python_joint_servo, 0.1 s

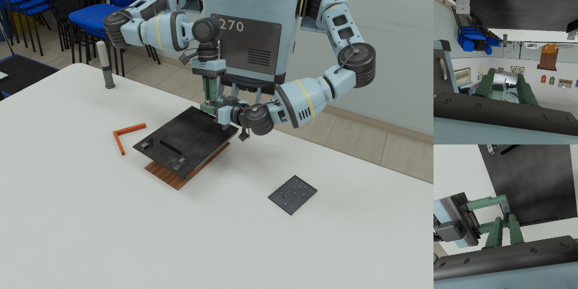R joints 88 25 -80 122 -116 90 119, 391 -26 245, 26 18 -95, -41 -87 -27, 14. L joints 93 28 -110 85 -6 52 59, 407 -25 223, -40 -88 -24, 88 -44 16, 42. Torso joints 492. Base. Camera 1220 262 826, -71 -22 -67, -32 95 3
right.servo_j([1.541, 0.444, -1.398, 2.126, -2.030, 1.579, 2.078])
right.gripper.move(0.014)
left.servo_j([1.630, 0.490, -1.917, 1.481, -0.105, 0.906, 1.035])
left.gripper.move(0.042)
torso.move(0.492)
base.move(0.000, 0.000, 0.000)

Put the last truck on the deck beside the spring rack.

right.servo_j([1.539, 0.448, -1.392, 2.127, -2.025, 1.574, 2.075])
right.gripper.move(0.000)
left.gripper.move(0.032)
